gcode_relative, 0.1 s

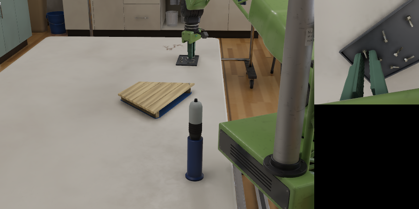R 1111 -121 759, 0 0 -100, -63 77 0, 12. Base. Camera -717 714 1381, 86 -31 -39, -35 -94 -2

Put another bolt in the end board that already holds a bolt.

G91 G1 X-0.3 Y-0.3 Z2.3 A0.0 B0.0 C0.0 S16.5
